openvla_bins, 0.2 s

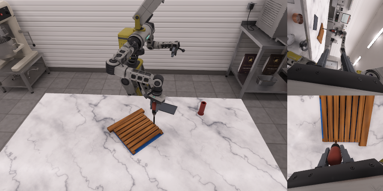R 70 86 1128, -7 83 56, -78 -39 48, 32. L 268 -387 1592, -32 62 -72, -1 -76 -65, 40. Base. Camera 987, -1 -76 -65

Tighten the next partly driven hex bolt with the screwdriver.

128 129 130 128 128 128 0 128 128 128 128 128 128 93 128 128 128
